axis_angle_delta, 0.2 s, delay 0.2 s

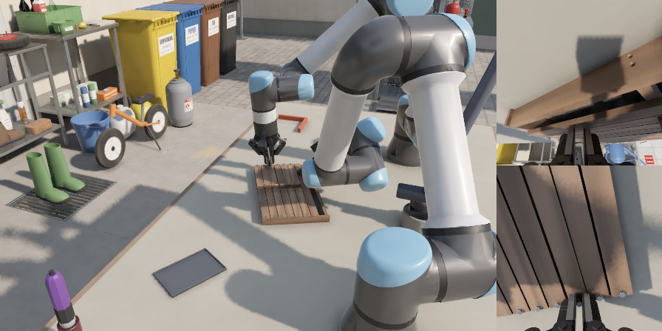R 490 -141 814, -6 -12 -99, 98 18 -9, 6. L 360 -110 811, 71 -20 -68, 26 97 -1, 8. Camera 72 1046 1454, 34 -82 -47, -93 -38 -2

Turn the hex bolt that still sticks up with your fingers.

right position: 0.0 0.1 -0.4; rotation: -0.01 -0.13 -0.99 7.3; gripper: 0.0
left position: -0.1 0.1 -1.6; rotation: 0.46 0.88 -0.14 1.8; gripper: 0.8
